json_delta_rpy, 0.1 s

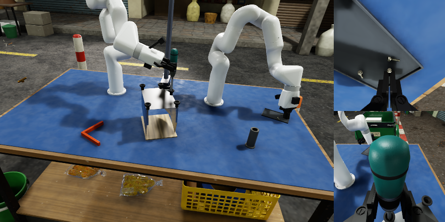R 359 72 333, 0 94 -34, 100 0 0, 34. L 177 745 30, 19 8 -98, -38 93 1, 2. Camera 1356 196 705, -84 -11 -53, -15 99 4

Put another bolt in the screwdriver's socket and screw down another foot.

{"right": {"grip": 0.27}, "left": {"position": {"x": 0.2, "y": -0.4, "z": 2.7}, "rotation": {"roll": -0.6, "pitch": 1.0, "yaw": -0.1}, "grip": 0.00}}
